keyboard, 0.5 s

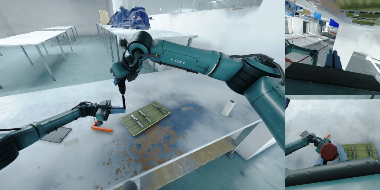R -100 221 424, -46 76 46, 71 0 71, 30. L -101 386 415, 100 1 1, -1 1 100, 3. Base. Camera 1311, 0 57 82, 100 0 0

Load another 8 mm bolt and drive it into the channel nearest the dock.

R> x29 L> f3 s1 z3
